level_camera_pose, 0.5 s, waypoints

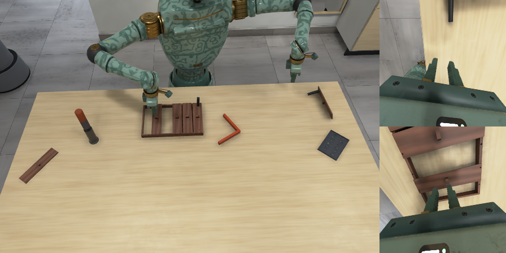R -190 1108 887, 1 100 0, 4 0 -100, 22. L 528 1073 1065, 14 99 2, -19 5 -98, 26. Base. Camera 1190, -1 82 58, 100 1 0
R453777472501600500504500400022 L632768516514599502481505402026 B500500500

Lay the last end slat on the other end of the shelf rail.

R450768478500600500504500400022 L654769507528596503418526449026
